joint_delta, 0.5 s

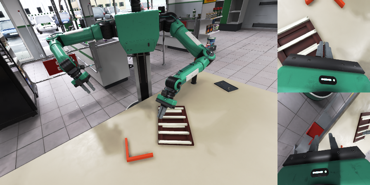R joints 79 77 -94 112 -77 63 -152, 483 -358 189, 0 41 -91, 0 91 41, 33. L joints 50 33 -69 90 55 -50 6, 669 80 73, 40 -44 -81, -73 -69 2, 6. Torso joints 692. Base. Camera 1260 5 643, -84 -5 -55, 1 99 -11

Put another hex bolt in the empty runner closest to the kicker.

R500500500500500499500500 L487489492477478524486499 B500500500
